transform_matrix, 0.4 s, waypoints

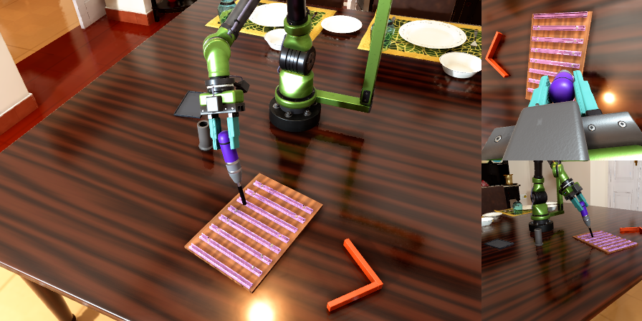R 418 -38 199, 48 28 -83, 7 -96 -28, 35. Camera 1064 321 819, -66 -33 -68, -41 91 -4
matrix: 0.872 0.072 0.484 0.418 -0.076 -0.957 0.279 -0.038 0.483 -0.281 -0.829 0.199; gripper: 0.035

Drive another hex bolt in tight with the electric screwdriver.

matrix: 0.872 0.072 0.484 0.424 -0.077 -0.957 0.281 -0.046 0.483 -0.283 -0.829 0.197; gripper: 0.000
